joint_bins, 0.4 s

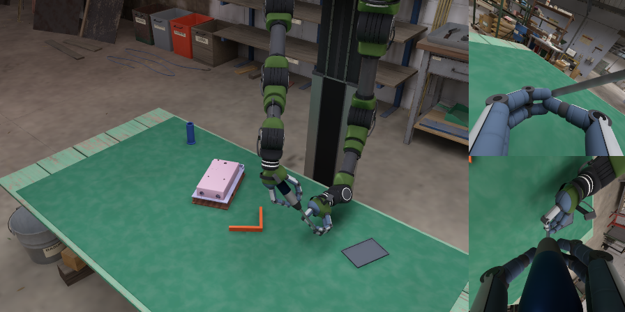R joints -37 51 36 -2 -67 -107, 601 264 236, -29 51 -81, -79 34 50, 26, tips 0 -21 144, 12 23 146, -12 21 146. L joints 18 -7 65 140 -47 -34, 564 348 115, 88 45 -17, 48 -80 37, 0, tips 0 3 128, 12 -3 130, -12 -4 130. Torso joints 733. Base. Camera 1633 961 1231, -61 -57 -55, -68 73 -1

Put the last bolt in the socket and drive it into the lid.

128 128 128 128 128 128 22 128 128 128 128 128 128 128 128 128 130 129 125 127 126 128 0 128 128 128 128 128 128 128 128 128 128 128 128 128
